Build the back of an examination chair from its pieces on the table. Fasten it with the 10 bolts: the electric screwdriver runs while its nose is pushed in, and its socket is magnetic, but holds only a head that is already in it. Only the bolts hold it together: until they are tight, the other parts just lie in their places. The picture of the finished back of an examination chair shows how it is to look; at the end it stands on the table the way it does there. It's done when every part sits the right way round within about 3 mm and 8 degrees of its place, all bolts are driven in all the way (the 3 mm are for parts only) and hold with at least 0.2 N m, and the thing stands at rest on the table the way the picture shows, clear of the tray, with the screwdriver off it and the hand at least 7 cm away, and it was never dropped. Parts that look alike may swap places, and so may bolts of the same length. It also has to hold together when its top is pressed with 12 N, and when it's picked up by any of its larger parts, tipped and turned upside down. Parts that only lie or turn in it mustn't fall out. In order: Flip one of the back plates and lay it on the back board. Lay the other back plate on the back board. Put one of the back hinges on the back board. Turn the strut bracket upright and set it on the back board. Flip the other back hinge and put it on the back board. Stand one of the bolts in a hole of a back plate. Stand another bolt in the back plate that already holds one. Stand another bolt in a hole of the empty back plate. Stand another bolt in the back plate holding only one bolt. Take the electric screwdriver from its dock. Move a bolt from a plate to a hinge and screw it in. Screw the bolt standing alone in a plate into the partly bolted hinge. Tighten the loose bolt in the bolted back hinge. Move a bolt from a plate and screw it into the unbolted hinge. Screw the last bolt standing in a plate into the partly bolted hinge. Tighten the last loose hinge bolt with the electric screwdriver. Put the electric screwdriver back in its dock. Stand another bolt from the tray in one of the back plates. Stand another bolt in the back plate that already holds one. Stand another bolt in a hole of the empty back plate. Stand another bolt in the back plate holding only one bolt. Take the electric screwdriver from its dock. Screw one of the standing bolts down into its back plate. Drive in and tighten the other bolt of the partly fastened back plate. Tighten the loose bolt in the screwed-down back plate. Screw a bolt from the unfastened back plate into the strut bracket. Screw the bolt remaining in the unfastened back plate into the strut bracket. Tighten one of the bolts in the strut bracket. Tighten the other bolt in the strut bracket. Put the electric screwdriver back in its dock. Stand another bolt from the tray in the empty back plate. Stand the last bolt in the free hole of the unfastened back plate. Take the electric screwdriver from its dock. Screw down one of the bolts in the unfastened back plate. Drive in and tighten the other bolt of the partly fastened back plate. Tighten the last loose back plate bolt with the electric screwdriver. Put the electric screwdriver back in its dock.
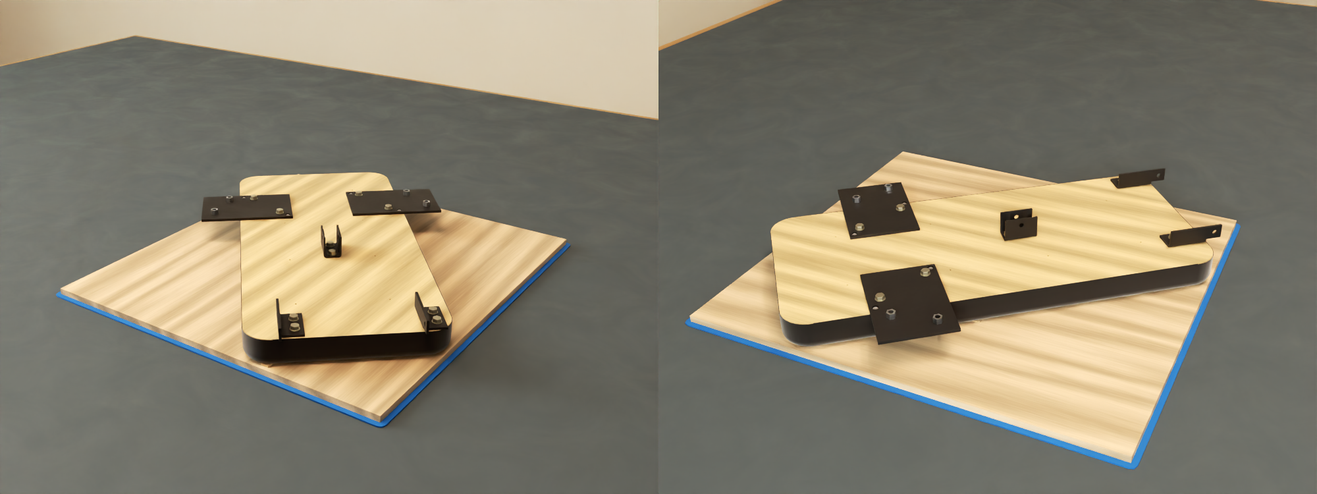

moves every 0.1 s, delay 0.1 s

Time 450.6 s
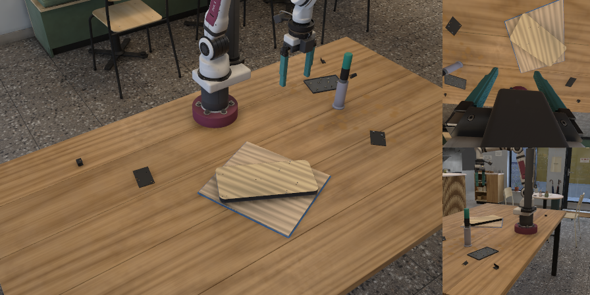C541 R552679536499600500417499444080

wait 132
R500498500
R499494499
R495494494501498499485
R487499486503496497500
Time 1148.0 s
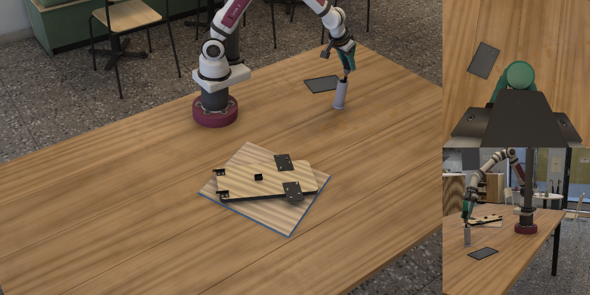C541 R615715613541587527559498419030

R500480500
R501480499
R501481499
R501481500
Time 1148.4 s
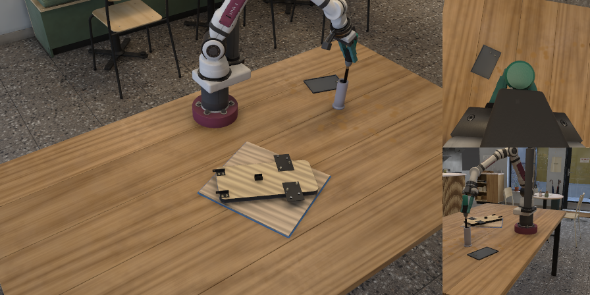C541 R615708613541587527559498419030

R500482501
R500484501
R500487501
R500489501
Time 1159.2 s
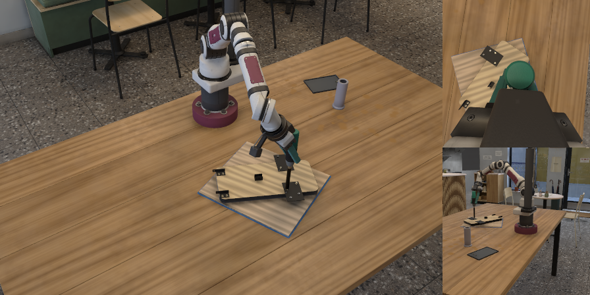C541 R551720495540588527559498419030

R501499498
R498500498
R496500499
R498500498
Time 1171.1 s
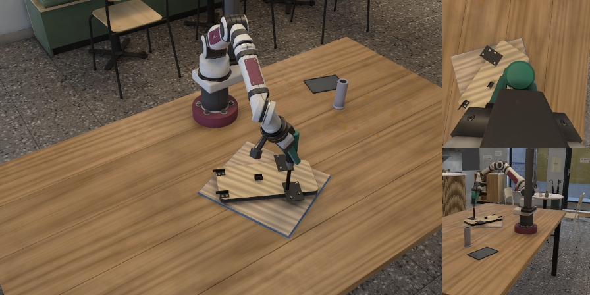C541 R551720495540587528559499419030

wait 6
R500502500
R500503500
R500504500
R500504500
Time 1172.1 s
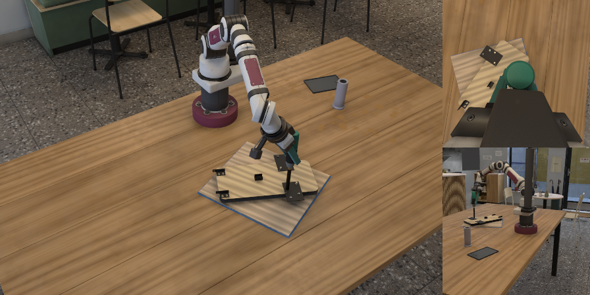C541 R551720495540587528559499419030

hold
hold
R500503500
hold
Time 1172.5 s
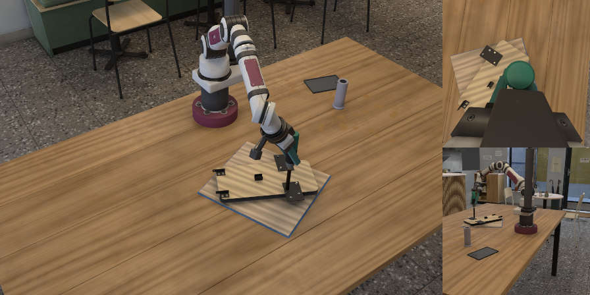C541 R551721495540587528559499419030

hold
hold
hold
hold
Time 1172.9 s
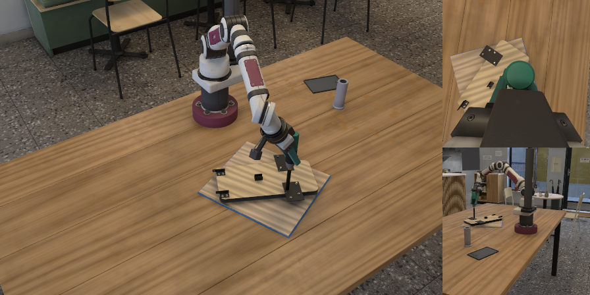C541 R551721495540587528559499419030

hold
hold
hold
hold
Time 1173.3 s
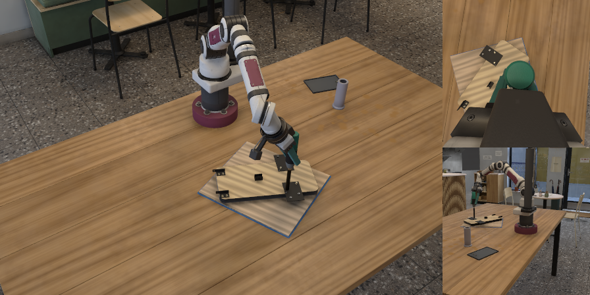C541 R551721495540587528559499419030

hold
R500501500
R500499500
R500499500
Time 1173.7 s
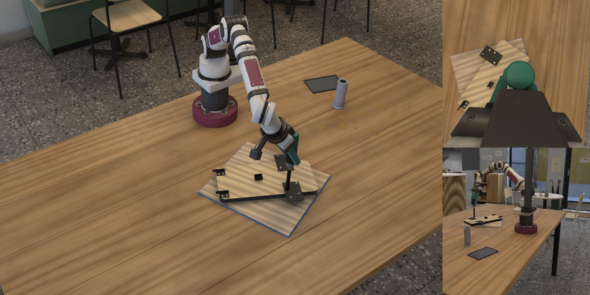C541 R551721495540587528559499419030

hold
hold
hold
hold
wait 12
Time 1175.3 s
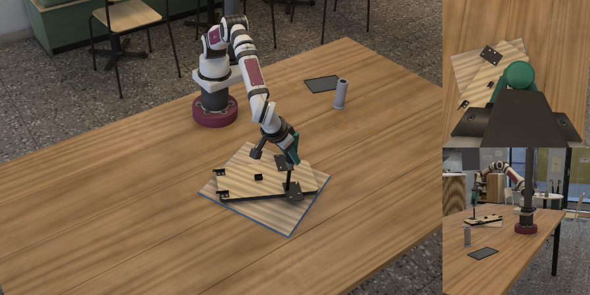C541 R551721495540587528559499419030

hold
hold
hold
hold
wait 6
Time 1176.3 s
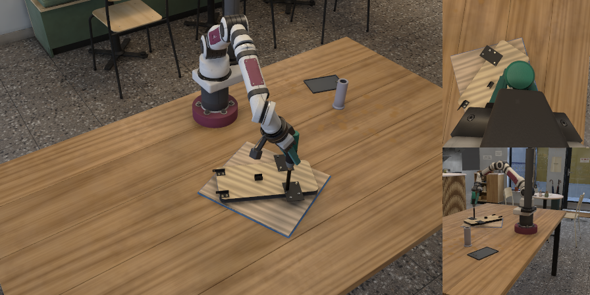C541 R551721495540587528559499419030

hold
hold
hold
hold
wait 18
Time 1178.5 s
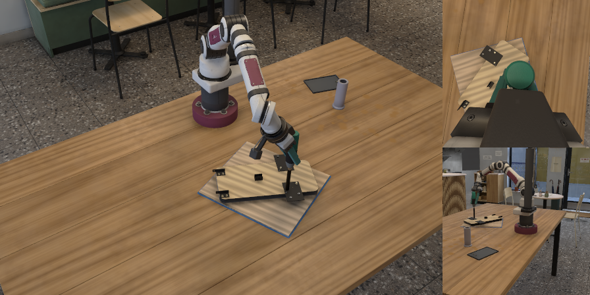C541 R551721495540587528559499419030

hold
hold
R500497500
R500493500
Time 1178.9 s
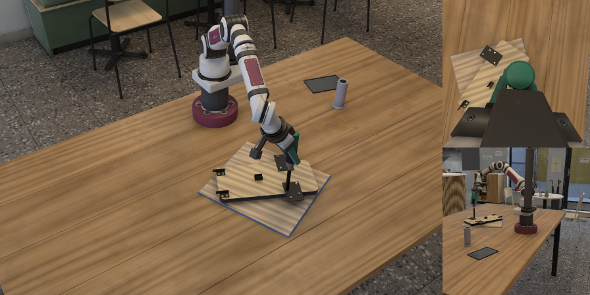C541 R551721495540587528559499419030

R504487503
R510483507
R515486511
R518492512
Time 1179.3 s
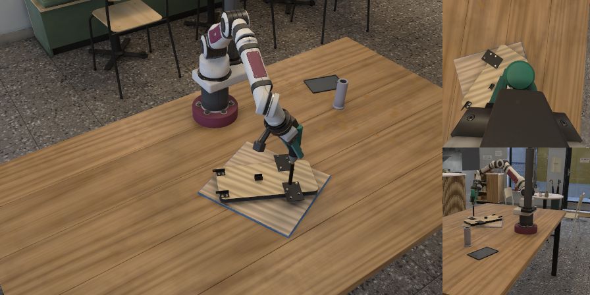C541 R553716496540588527558499419030

R514498510
R508504507
R503505503
hold
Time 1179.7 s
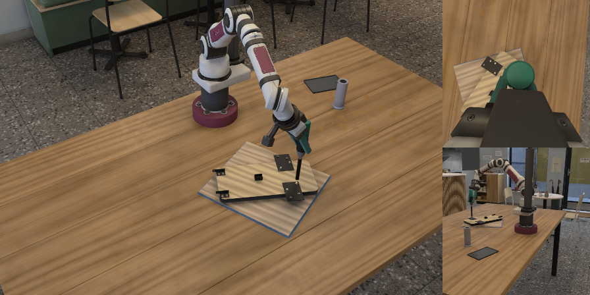C541 R559715501540588527559499419030

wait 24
R500500500
R499502501
R499503502
R499504501
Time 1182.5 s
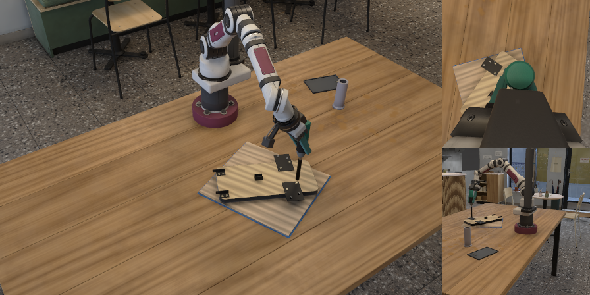C541 R559716501540588528559499419030

R500505501
R500505500
R500504500
R499502500
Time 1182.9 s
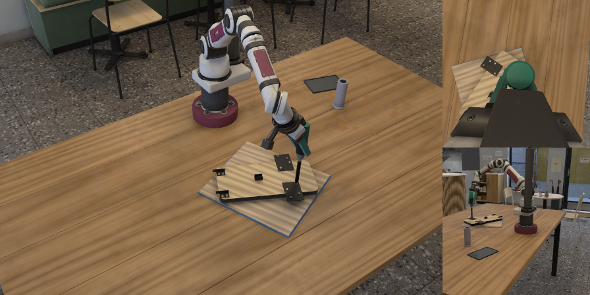C541 R559719502540588528559499419030

R499501500
R500501500
R500501500
R498500500
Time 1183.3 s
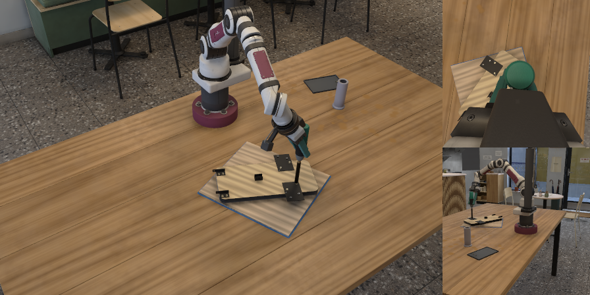C541 R558719502540588527559499419030

hold
R499501502
R501501504
R503501503
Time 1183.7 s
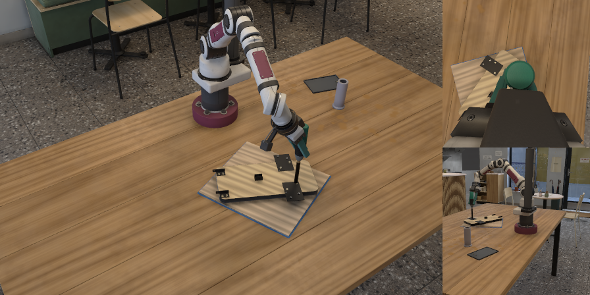C541 R558719502540587527559498419030

R504500500
R503501498
R502501497
R500501497
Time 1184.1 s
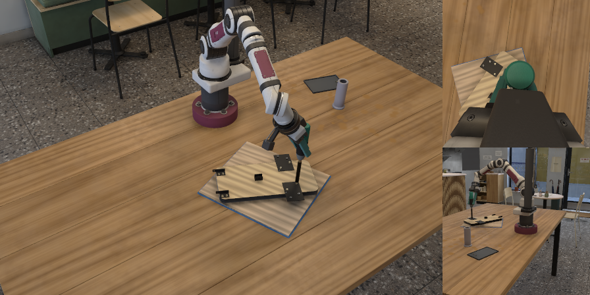C541 R559720502540588528559499419030

R498501497
R497500499
R498500501
R501499501
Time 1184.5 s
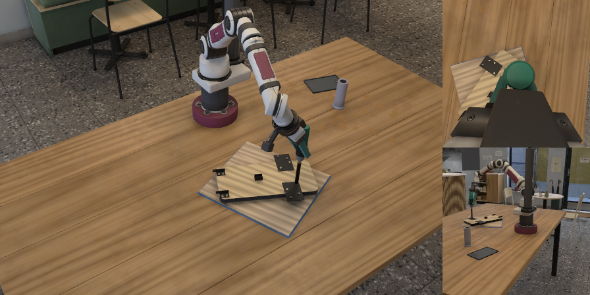C541 R559720501540588528559499419030

hold
R501499500
hold
hold
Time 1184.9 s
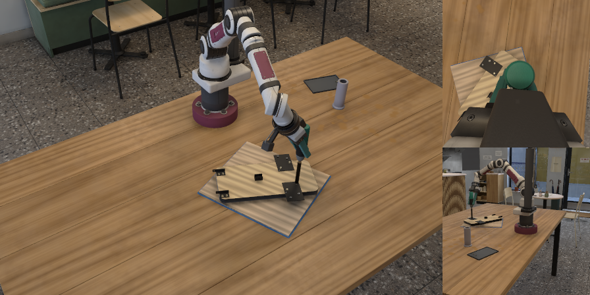C541 R559720502540588527559499419030

hold
hold
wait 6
R499500500
R498500500
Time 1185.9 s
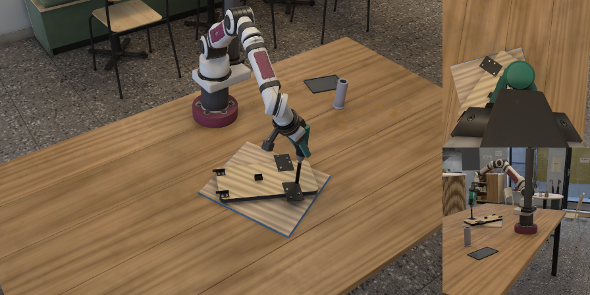C541 R559720502540588527559499419030

R498499500
R499499501
R500500503
R501500501
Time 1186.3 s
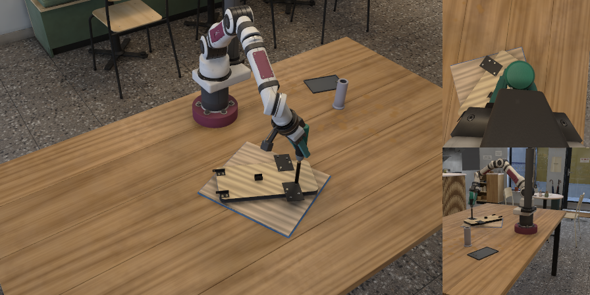C541 R558720502540587527559498419030

R501499497
R502499498
R502500501
R500500501
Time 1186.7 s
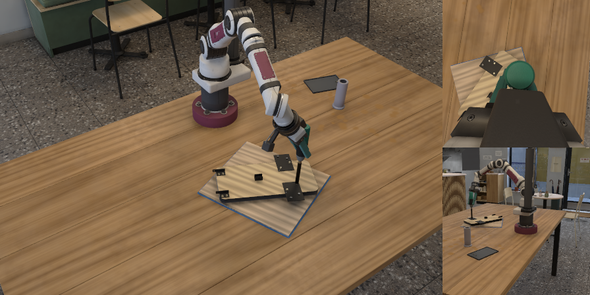C541 R559720501539588528559499419030

R498499500
hold
hold
hold
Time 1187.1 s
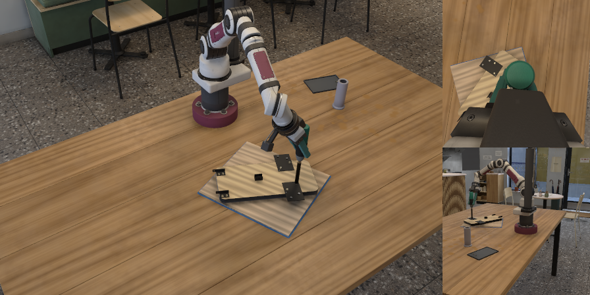C541 R559720502540587527559499419030

hold
hold
hold
hold
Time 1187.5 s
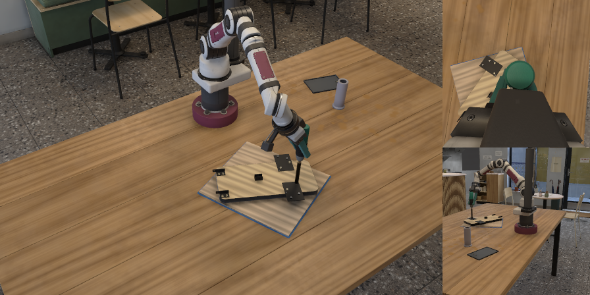C541 R559720502540588527559499419030

R500500500
R500502500
R500503500
R500503501
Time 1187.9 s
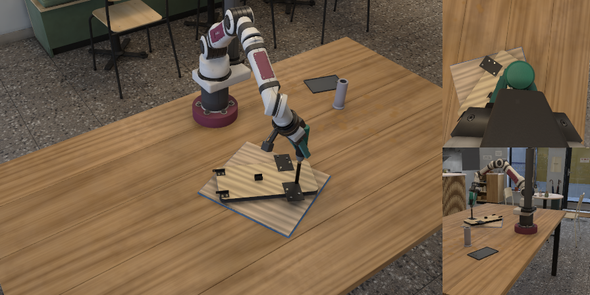C541 R559720502540588527559499419030

R500503501
R500503501
hold
hold
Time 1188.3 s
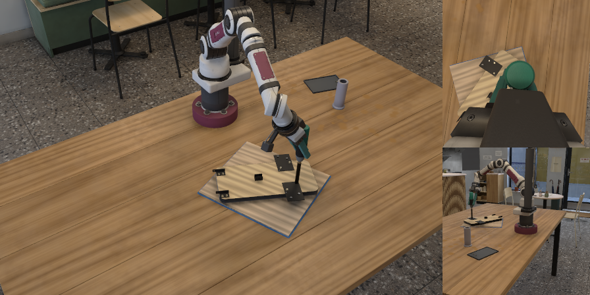C541 R559721502540588527559498419030

R500503500
hold
hold
hold
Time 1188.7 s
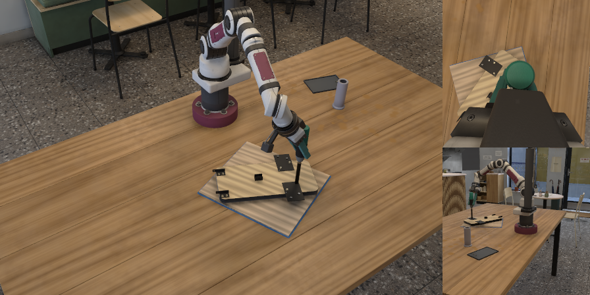C541 R559721501540588527559499419030

R500503501
hold
R500502501
hold
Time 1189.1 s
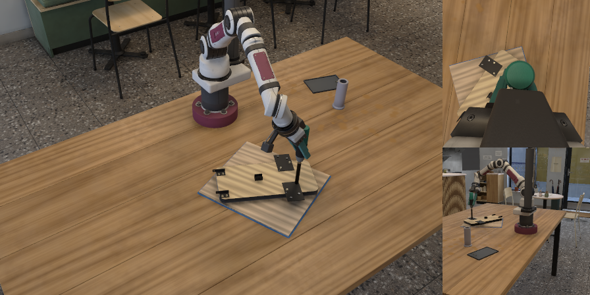C541 R559721502540588527559498419030

hold
R500503501
hold
R501503501
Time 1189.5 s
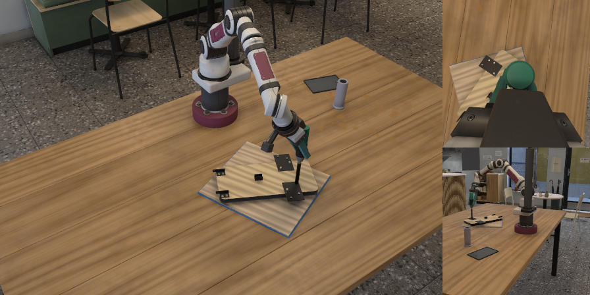C541 R559721502540588527559498419030

hold
R500503501
hold
R500503501
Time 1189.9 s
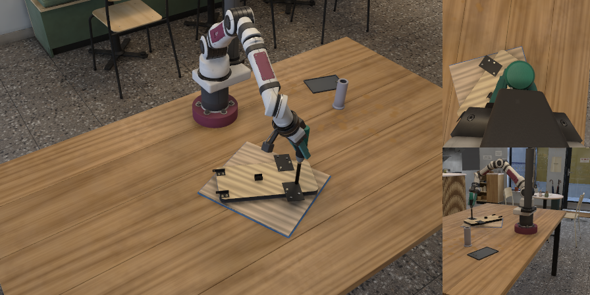C541 R559721502540588527559498419030

hold
hold
hold
hold
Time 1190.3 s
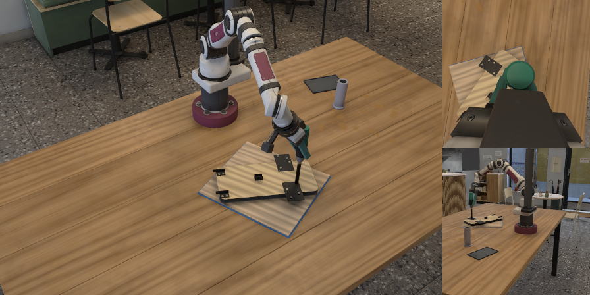C541 R559721502540588527559498419030

hold
hold
hold
hold
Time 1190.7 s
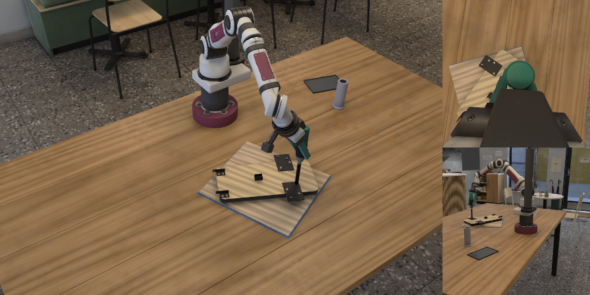C541 R559721502540588527559498419030

hold
hold
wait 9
R500501501
R500499501
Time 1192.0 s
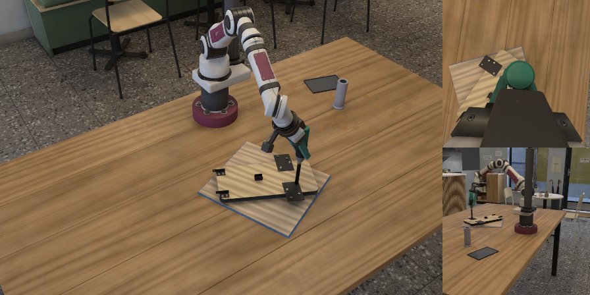C541 R559721502540588527559498419030

R501497501
hold
R500498500
hold
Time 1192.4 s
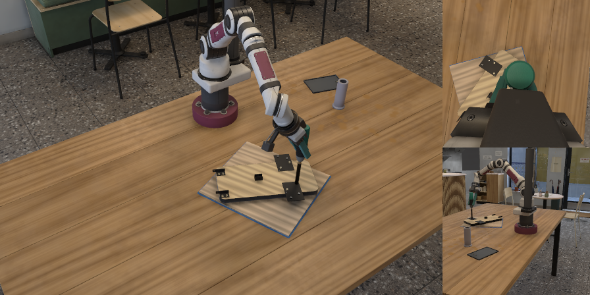C541 R559721502539588527559499419030

hold
hold
hold
hold
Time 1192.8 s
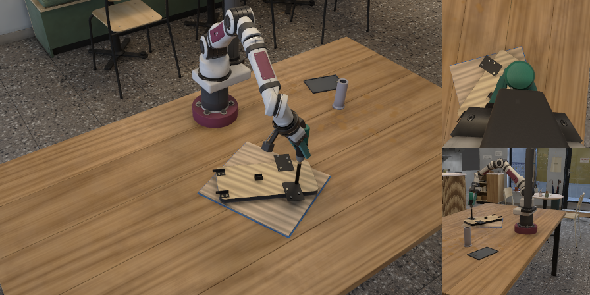C541 R559721502540588527559499419030

hold
hold
R500501500
R500503500
R500502501
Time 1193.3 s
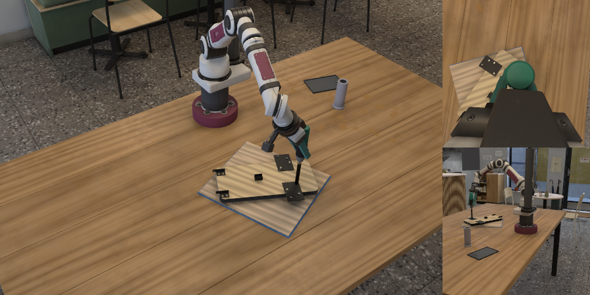C541 R559721502540588527559499419030

R499503501
hold
hold
R500503500
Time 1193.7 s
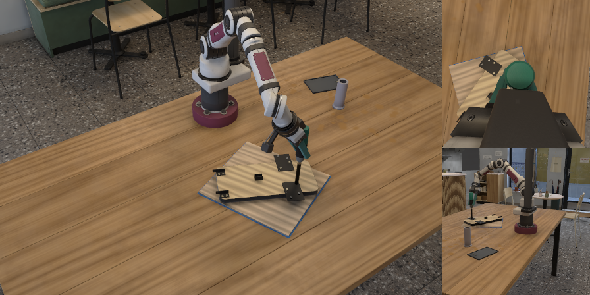C541 R559721502540588527559498419030

hold
hold
R500503500
hold
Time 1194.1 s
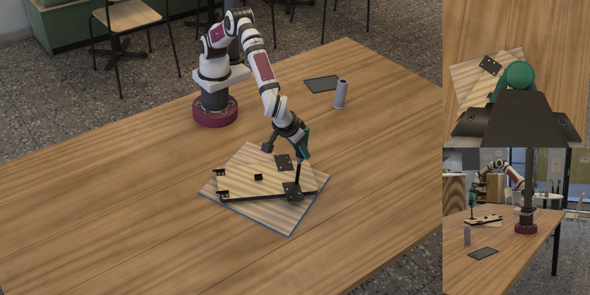C541 R559721501540588527559499419030

hold
hold
R500503501
hold
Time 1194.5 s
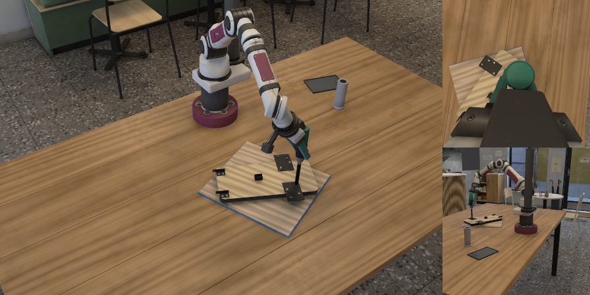C541 R559721501540588527559499419030

hold
hold
hold
R500503501
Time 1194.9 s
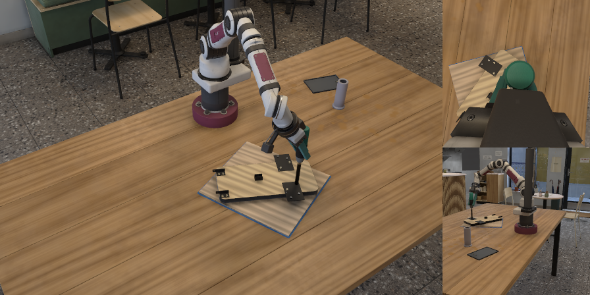C541 R559721502540588527559499419030

hold
hold
hold
R499503501
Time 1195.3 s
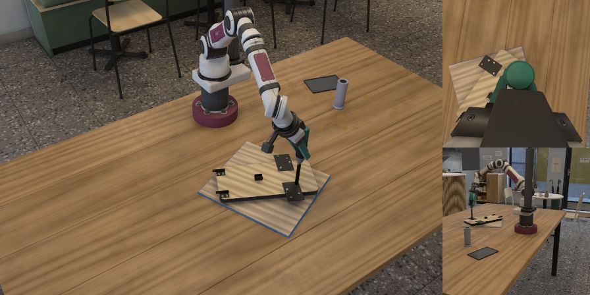C541 R559722502540588527559498419030

hold
hold
hold
hold
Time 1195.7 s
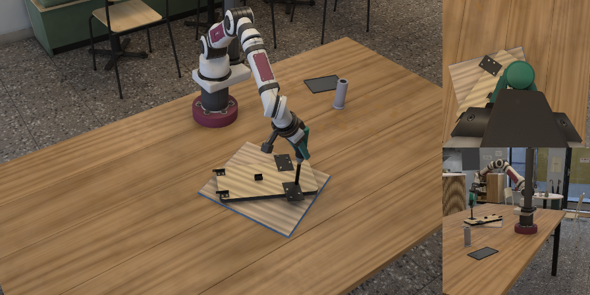C541 R559722502540587527559498419030

hold
hold
hold
hold
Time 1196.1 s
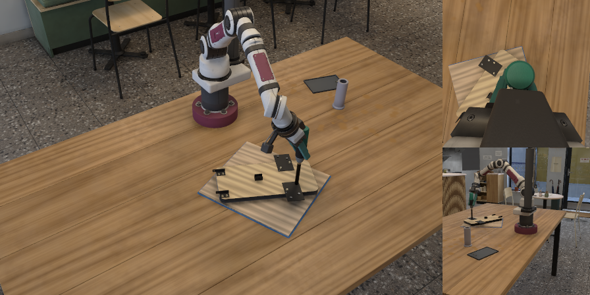C541 R559722502540588527559498419030

hold
hold
hold
hold
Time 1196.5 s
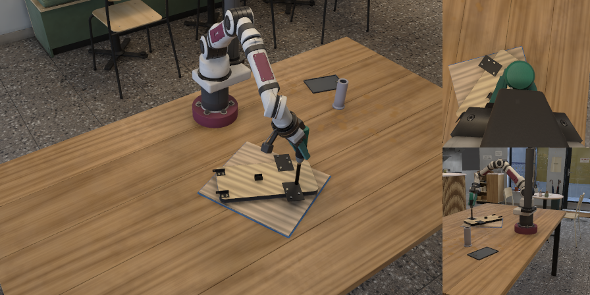C541 R559722502540587527559498419030

hold
hold
hold
hold
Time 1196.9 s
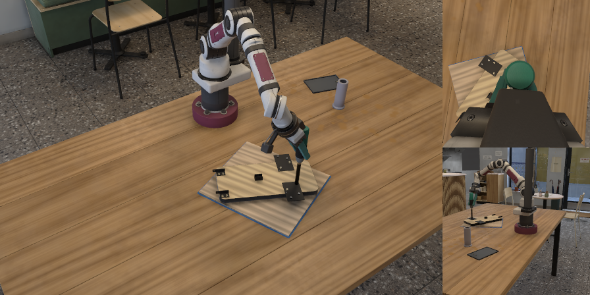C541 R559722502540587527559498419030

hold
hold
hold
hold
